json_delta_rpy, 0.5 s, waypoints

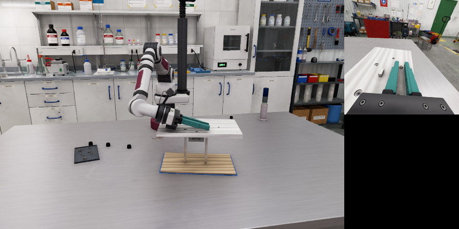R 507 73 172, 18 94 -28, 98 -19 0, 15. Camera 1274 -168 449, -95 15 -28, 16 99 -1

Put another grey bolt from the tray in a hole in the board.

{"arm": {"position": {"x": 0.0, "y": 0.0, "z": 16.6}}}
